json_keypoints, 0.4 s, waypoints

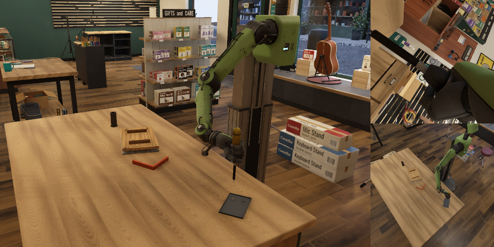R 462 -565 220, 88 -47 -5, 46 89 -3, 0, tips 35 65 102, 20 39 66, 6 38 66, -10 36 60. Base. Camera 1298 -1281 750, -81 47 -34, 50 87 1
{"arm": {"points": [356.1, -509.4, 225.4, 457.5, -574.0, 220.0, 466.8, -556.3, 219.4], "thumb": [35.0, 64.6, 102.2], "index": [20.1, 39.0, 66.1], "middle": [5.6, 38.1, 65.8], "ring": [-9.7, 35.7, 59.6]}, "base": [0.0, 0.0, 0.000]}

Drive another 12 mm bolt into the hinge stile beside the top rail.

{"arm": {"points": [355.1, -508.9, 226.7, 456.5, -573.5, 220.7, 465.8, -555.8, 220.0], "thumb": [34.7, 65.4, 101.7], "index": [21.2, 46.9, 57.9], "middle": [5.2, 46.0, 60.6], "ring": [-10.8, 43.6, 54.3]}, "base": [-131.6, 0.0, -0.001]}
